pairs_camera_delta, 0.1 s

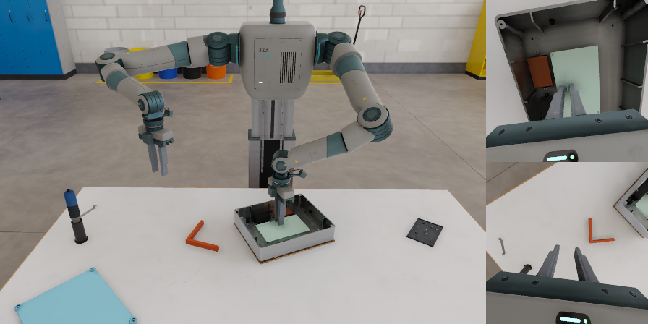R -306 30 1337, 1 89 46, 81 26 -52, 38. L 142 228 1426, 1 89 46, 38 42 -82, 14. Base. Camera 896, -1 -89 -46

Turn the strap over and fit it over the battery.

R: position x=-7 y=+1 z=+3 rotation rx=+0.1 ry=+1.4 rz=+0.6 grip=+32 | L: position x=+0 y=-20 z=-10 rotation rx=-0.1 ry=+0.0 rz=+0.1 | base forward=+0 left=+0 turn_left=+0.0
